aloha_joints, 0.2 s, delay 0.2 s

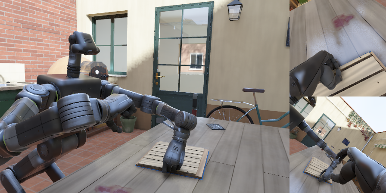R joints 73 53 -35 72 143 -88 -65, 517 -256 1030, 0 71 -71, 0 71 71, 51, tips 15 14 124, 24 80 125, 6 79 125, -10 40 66, -22 39 59. L joints 89 3 -81 43 97 -85 -40, 569 2 771, -28 32 -91, -8 93 35, 0, tips 18 -35 107, 19 -55 108, 6 -45 63, -10 -43 56, -22 -42 51. Torso joints 182. Base. Camera 869 -807 1198, -45 88 -14, 89 46 3
[1.554, 0.045, -1.412, 0.743, 1.697, -1.476, -0.698, 0.00, 0.018, -0.035, 0.107, 0.019, -0.055, 0.108, 0.006, -0.045, 0.063, -0.010, -0.043, 0.056, -0.022, -0.042, 0.051, 1.281, 0.918, -0.619, 1.259, 2.499, -1.538, -1.127, 0.53, 0.015, 0.014, 0.124, 0.024, 0.080, 0.125, 0.006, 0.079, 0.125, -0.010, 0.040, 0.066, -0.022, 0.039, 0.059, 0.182, 0.000, 0.000, 0.000]

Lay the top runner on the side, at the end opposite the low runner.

[1.546, 0.048, -1.413, 0.750, 1.693, -1.470, -0.694, 0.00, 0.018, -0.042, 0.104, 0.020, -0.048, 0.104, 0.006, -0.044, 0.064, -0.010, -0.043, 0.056, -0.021, -0.042, 0.051, 1.282, 0.917, -0.619, 1.258, 2.499, -1.538, -1.127, 0.53, 0.015, 0.014, 0.124, 0.024, 0.080, 0.125, 0.006, 0.080, 0.125, -0.010, 0.040, 0.066, -0.021, 0.039, 0.059, 0.182, 0.000, 0.000, 0.000]
